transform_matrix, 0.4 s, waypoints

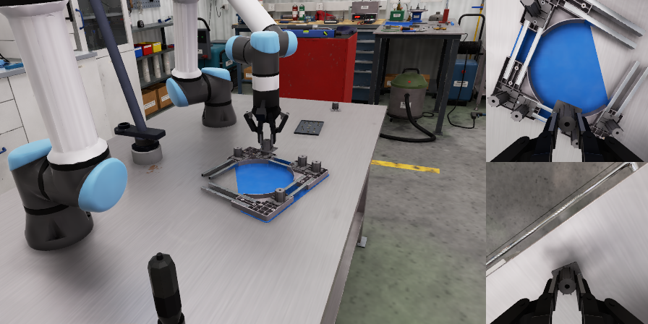R 193 -785 802, 0 2 -100, -83 56 1, 25. L 423 51 876, 0 1 -100, -98 -20 0, 25. Camera 791 -895 1283, -39 81 -43, 91 41 -4
right matrix: -0.565 -0.825 0.000 0.193 -0.825 0.565 0.022 -0.785 -0.018 0.012 -1.000 0.802; gripper: 0.025
left matrix: 0.197 -0.980 0.001 0.423 -0.980 -0.197 0.008 0.051 -0.008 -0.003 -1.000 0.876; gripper: 0.025

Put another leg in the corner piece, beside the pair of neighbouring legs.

right matrix: -0.565 -0.825 0.000 0.193 -0.825 0.565 0.023 -0.785 -0.019 0.013 -1.000 0.802; gripper: 0.014
left matrix: 0.132 -0.991 -0.001 0.433 -0.991 -0.132 -0.007 -0.095 0.007 0.002 -1.000 0.868; gripper: 0.014
